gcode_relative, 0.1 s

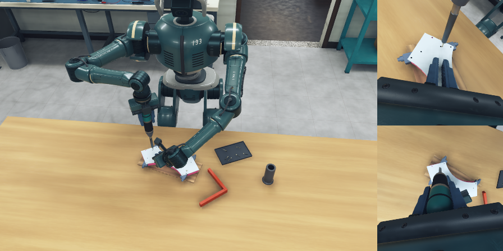R 404 -120 223, -1 0 -100, -48 88 1, 36. L 442 -82 50, -56 -53 -64, -69 72 0, 8. Base. Camera 1281 193 1123, -69 -11 -72, -12 99 -4

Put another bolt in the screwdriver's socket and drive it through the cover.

T1 G91 G1 X0.0 Y0.0 Z0.0 A0.0 B0.0 C0.0 S26.4
T2 G91 G1 X0.0 Y0.0 Z0.0 A0.0 B0.0 C0.0 S9.2
